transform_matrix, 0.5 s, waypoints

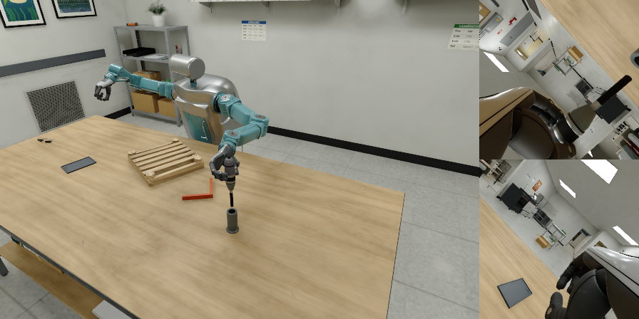R 573 -320 263, 40 14 -90, 85 31 43, 1, tips 18 35 106, 19 58 107, 6 44 74. L 675 735 243, 34 94 -1, -94 34 0, 25, tips 15 -27 124, 24 -68 125, 6 -67 125. Base. Camera 1279 1298 761, -66 -57 -49, -64 76 -2
right matrix: -0.339 0.851 0.401 0.573 0.941 0.307 0.144 -0.320 -0.001 0.426 -0.905 0.263; gripper: 0.001; thumb: 0.018 0.035 0.106; index: 0.019 0.058 0.107; middle: 0.006 0.044 0.074
left matrix: -0.007 -0.941 0.339 0.675 -0.009 0.339 0.941 0.735 -1.000 0.003 -0.011 0.243; gripper: 0.025; thumb: 0.015 -0.027 0.124; index: 0.024 -0.068 0.125; middle: 0.006 -0.067 0.125
base: 0.000 0.000 0.000

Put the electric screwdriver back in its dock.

right matrix: -0.339 0.851 0.402 0.573 0.941 0.307 0.144 -0.320 0.000 0.427 -0.904 0.263
left matrix: -0.006 -0.941 0.339 0.675 -0.009 0.339 0.941 0.734 -1.000 0.003 -0.011 0.234; gripper: 0.010; thumb: 0.019 -0.063 0.109; index: 0.021 -0.048 0.119; middle: 0.005 -0.049 0.117
